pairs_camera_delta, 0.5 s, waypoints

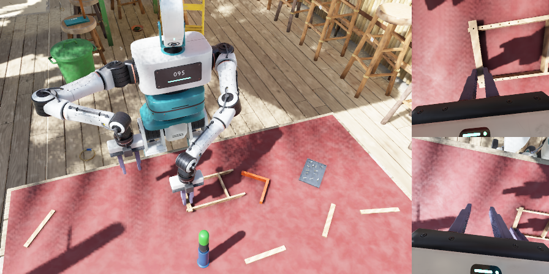R -304 129 1285, -2 70 72, 94 -23 25, 49. L -78 273 1340, -2 70 72, 95 -22 24, 17. Base. Camera 1186, 1 -69 -72

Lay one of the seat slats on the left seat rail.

R: position x=+0 y=+0 z=+0 rotation rx=-0.1 ry=+0.0 rz=-0.1 | L: position x=+0 y=+1 z=+1 rotation rx=+0.1 ry=-0.1 rz=+0.0 grip=+15 | base forward=+0 left=+0 turn_left=+0.0
